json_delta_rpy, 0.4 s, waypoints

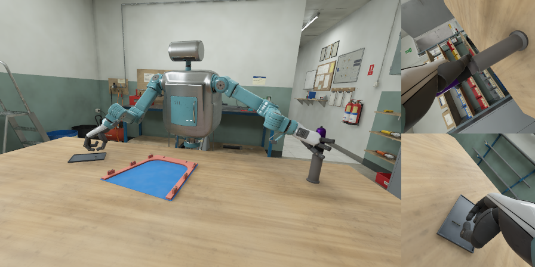R 626 -212 32, 7 5 -100, 64 -77 1, 0, tips 18 37 106, 19 57 108, 7 43 74. L 312 765 152, -67 66 -33, -71 -70 4, 0, tips 64 -96 79, 23 -69 98, 4 -57 90. Base. Camera 1188 598 353, -89 -40 -24, -42 91 4

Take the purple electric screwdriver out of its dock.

{"right": {"position": {"x": -0.1, "y": -0.5, "z": -0.1}, "thumb": {"thumb_x": -0.4, "thumb_y": -0.5, "thumb_z": -0.3}, "index": {"index_x": -0.6, "index_y": 0.1, "index_z": -0.5}, "middle": {"middle_x": 0.0, "middle_y": 0.0, "middle_z": 0.1}}, "left": {"position": {"x": 1.1, "y": 2.4, "z": -0.1}, "rotation": {"roll": -1.5, "pitch": 0.0, "yaw": -0.9}, "thumb": {"thumb_x": 0.2, "thumb_y": 0.5, "thumb_z": 0.8}, "index": {"index_x": -0.3, "index_y": 8.0, "index_z": -5.6}, "middle": {"middle_x": 0.7, "middle_y": 5.1, "middle_z": -6.7}}, "base": {"forward": 0.1, "left": -0.6, "turn_left": 0.0}}
